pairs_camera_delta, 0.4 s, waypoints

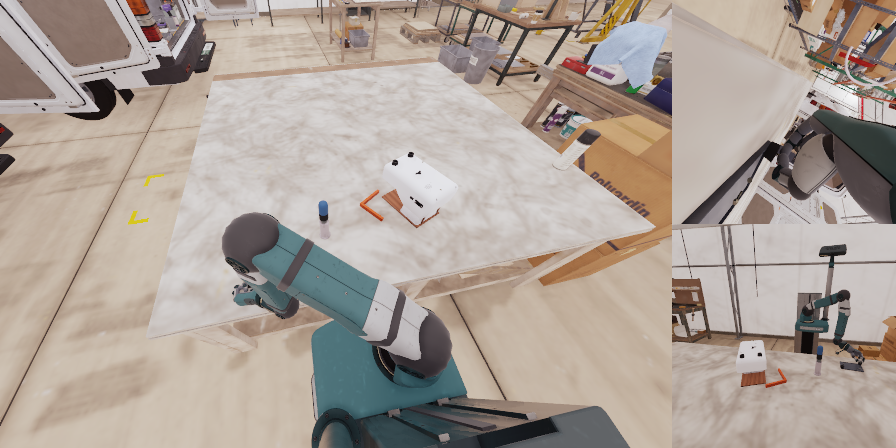R -329 206 806, -43 -46 78, -87 44 -21, 0, tips 18 41 106, 19 53 107, 7 45 63. Base. Camera 800, 0 -59 -80

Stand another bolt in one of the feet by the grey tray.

position x=+0 y=-1 z=-1 thumb thumb_x=+1 thumb_y=+3 thumb_z=-1 index index_x=+1 index_y=-4 index_z=-2 middle middle_x=+0 middle_y=+0 middle_z=+1 | base forward=+0 left=+0 turn_left=+0.0
